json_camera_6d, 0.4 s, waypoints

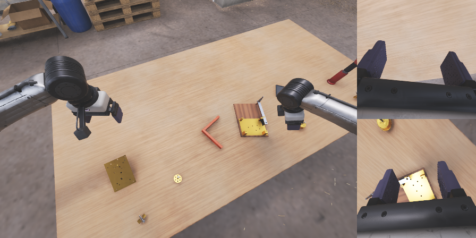R 473 2 580, 52 51 69, -25 86 -44, 66. L -250 -8 465, 0 47 88, -100 0 0, 94. Base. Head 0 62. Camera 694, 0 -47 -88
{"right": {"position": [0.473, 0.002, 0.580], "rotation": [0.816, -0.061, -0.575, -0.249, 0.861, -0.444], "gripper": 0.066}, "left": {"position": [-0.250, -0.008, 0.465], "rotation": [0.000, 0.883, -0.469, -1.000, -0.001, -0.001], "gripper": 0.094}, "base": [0.000, 0.000, 0.000], "head": [0.000, 1.082]}

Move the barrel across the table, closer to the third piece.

{"right": {"position": [0.543, 0.004, 0.618], "rotation": [0.723, -0.420, -0.548, 0.175, 0.879, -0.443], "gripper": 0.066}, "left": {"position": [-0.250, -0.008, 0.465], "rotation": [0.001, 0.883, -0.470, -1.000, -0.001, -0.003], "gripper": 0.094}, "base": [0.000, 0.000, 0.000], "head": [0.001, 1.081]}
